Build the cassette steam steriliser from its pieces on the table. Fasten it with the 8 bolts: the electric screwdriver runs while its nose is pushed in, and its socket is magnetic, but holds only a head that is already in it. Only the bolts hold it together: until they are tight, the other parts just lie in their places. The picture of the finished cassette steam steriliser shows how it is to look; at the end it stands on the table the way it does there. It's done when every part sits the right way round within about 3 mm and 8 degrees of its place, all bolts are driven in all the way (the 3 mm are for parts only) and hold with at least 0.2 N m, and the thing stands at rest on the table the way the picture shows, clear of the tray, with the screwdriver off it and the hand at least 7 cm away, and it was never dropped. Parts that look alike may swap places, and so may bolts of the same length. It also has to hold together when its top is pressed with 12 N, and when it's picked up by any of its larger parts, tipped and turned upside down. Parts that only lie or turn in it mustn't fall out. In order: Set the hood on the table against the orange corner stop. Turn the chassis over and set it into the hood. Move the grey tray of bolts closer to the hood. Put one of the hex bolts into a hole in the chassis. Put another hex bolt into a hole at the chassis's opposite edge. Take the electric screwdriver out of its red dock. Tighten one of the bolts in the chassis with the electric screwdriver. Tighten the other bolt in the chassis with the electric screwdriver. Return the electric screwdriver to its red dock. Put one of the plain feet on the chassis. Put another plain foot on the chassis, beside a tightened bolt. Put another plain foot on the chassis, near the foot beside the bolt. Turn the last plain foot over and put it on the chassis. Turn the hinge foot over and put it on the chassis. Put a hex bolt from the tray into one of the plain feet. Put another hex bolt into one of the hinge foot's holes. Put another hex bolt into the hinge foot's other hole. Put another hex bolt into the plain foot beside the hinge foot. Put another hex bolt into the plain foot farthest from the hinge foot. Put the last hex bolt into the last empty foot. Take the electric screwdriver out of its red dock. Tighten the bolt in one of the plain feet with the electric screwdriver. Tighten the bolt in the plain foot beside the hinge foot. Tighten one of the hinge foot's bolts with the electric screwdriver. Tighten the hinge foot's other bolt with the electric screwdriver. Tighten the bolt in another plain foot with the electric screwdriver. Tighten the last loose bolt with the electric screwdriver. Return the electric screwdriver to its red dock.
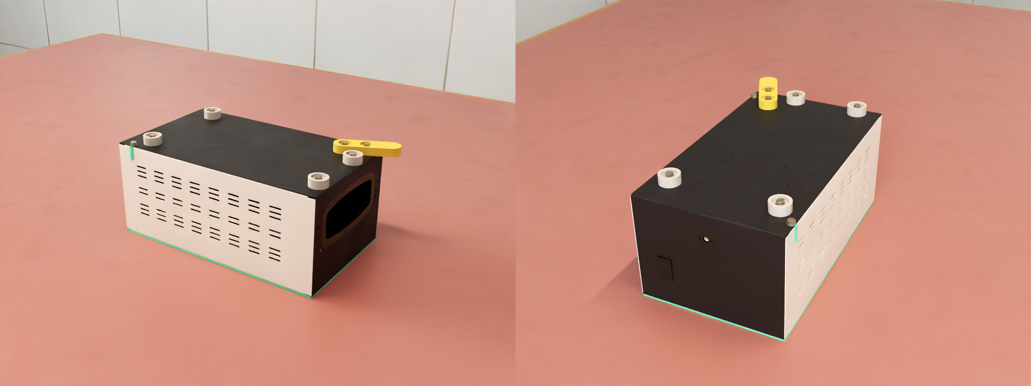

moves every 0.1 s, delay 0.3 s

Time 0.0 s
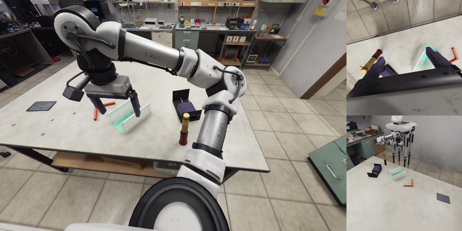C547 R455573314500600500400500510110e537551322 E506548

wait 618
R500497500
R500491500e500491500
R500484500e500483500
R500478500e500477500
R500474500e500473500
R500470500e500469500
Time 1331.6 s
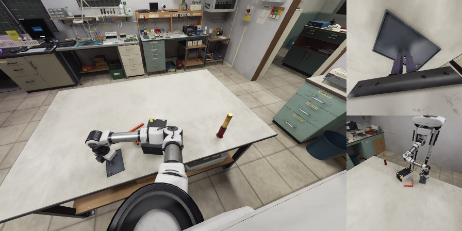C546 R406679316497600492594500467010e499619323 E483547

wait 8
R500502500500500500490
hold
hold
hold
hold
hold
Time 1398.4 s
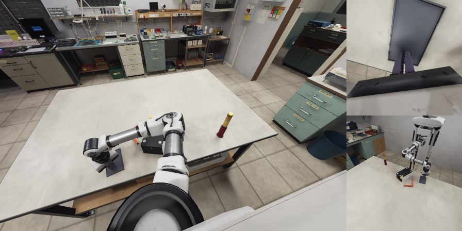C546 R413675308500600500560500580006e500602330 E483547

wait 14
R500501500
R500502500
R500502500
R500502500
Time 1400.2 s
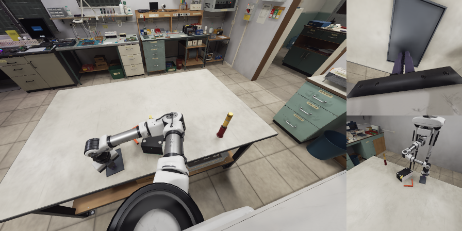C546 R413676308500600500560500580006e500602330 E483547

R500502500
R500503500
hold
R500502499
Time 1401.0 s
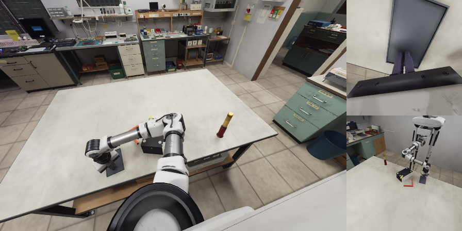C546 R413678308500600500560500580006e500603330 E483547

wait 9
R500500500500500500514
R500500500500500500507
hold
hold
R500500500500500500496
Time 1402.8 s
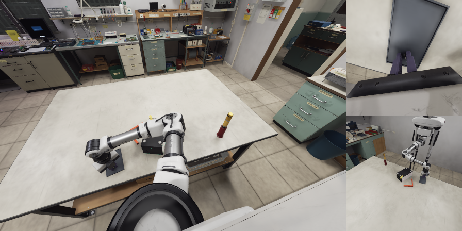C546 R413677308500600500560500580013e500603329 E483547

hold
hold
hold
hold
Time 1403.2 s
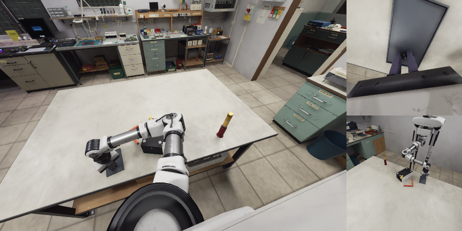C546 R413677308500600500560500580015e500603329 E483547

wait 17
R500498500
R500496500
R500493500
R500490500500498500497
R501488499500494499507
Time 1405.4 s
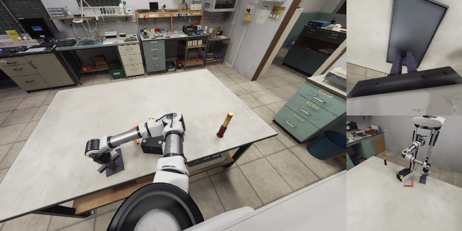C546 R413677308500600500560500580013e500602330 E483547

R502488499499489498500
R502489498498483497500
R503490498498480496500
R503493498498480496500
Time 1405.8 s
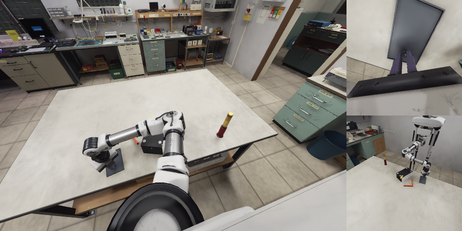C546 R414672308501600500552500585010e499599330 E483547

R503495498499483497500
R503497498499488498500
R502498499499492499500
R501499500
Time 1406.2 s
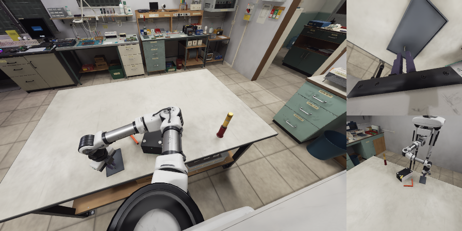C546 R415669307507600499526500596010e497594332 E483547

hold
hold
hold
hold
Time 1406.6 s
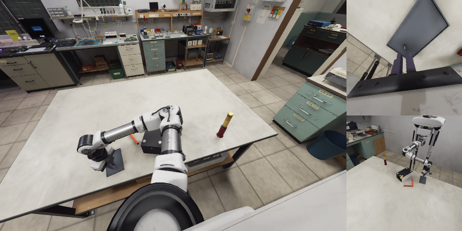C546 R415668307508600498519500598010e497594332 E483547

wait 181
R499501501500502499500
R498502501500504499500
R497504502500507500500
R495506503500510500500
R494506503500512500500
R493507503500512500500
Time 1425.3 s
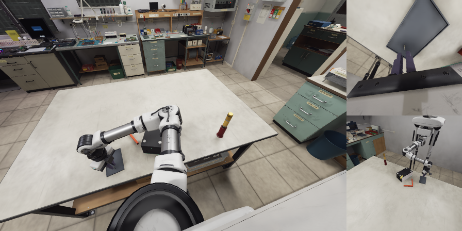C546 R415669307508600498525500597010e496594332 E483547

R494508504500511500500
R495509504501510500500
R497509503501508500500
R498510501500505500500
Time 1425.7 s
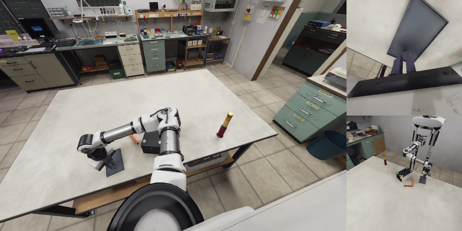C546 R412672309508600496542500591010e494597331 E483547

R499510500
R500508500
R500505500
hold
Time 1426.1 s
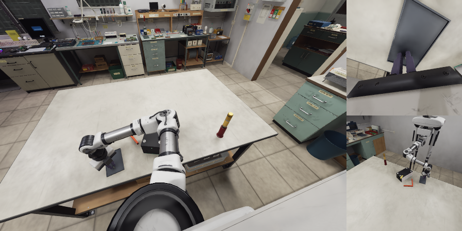C546 R411676309508600496549500587010e493600330 E483547

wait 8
R500502500500500500490
hold
hold
hold
hold
hold
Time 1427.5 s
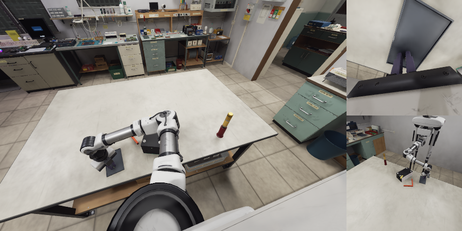C546 R411677310507600496549500587010e493600330 E483547

hold
R500502501
Re501504499
hold
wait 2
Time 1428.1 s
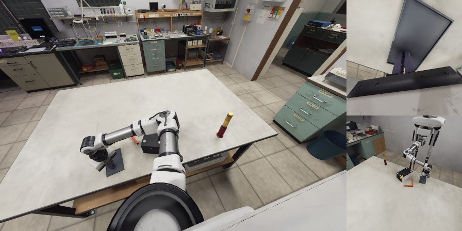C546 R411677310508600496549500587006e493601330 E483547

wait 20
R500501500
R500500500
R500497500
R500493500
R501487501500499502500
R504481504501499504500
R508476509502498507500
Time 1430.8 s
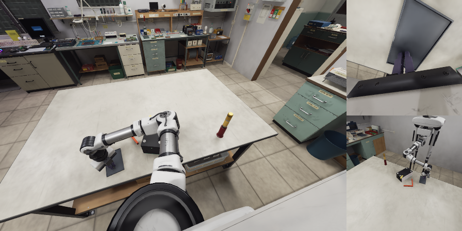C546 R411676309508600496549500587006e493600330 E483547

R513471514503496511500
R518468519503495515500
R523469523504495517500
R527472526504494517500
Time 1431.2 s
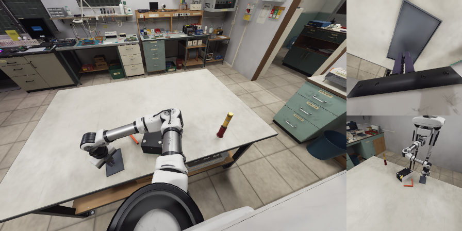C546 R413668312499600498546502589006e504595331 E483547

R528474528504494518500e568503473
R530478530504494518500
R532481530504494518500
R533484530504494518500
